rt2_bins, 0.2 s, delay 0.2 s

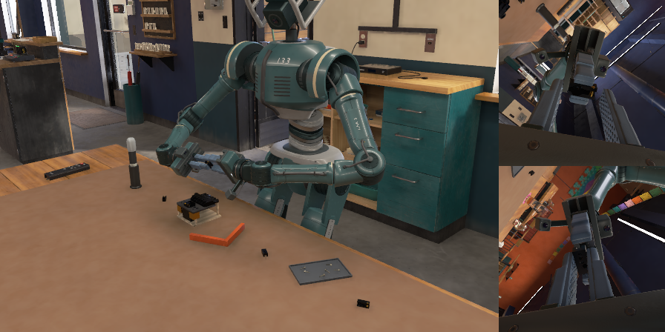R 395 1 222, -15 99 5, -81 -15 57, 13. L 390 17 226, 15 -99 -5, 58 4 82, 42. Base. Camera 1211 1233 722, -59 -74 -33, -77 63 -3

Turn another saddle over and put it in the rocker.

0 128 128 128 128 128 128 254 128 128 128 128 128 128 255 128 128 128
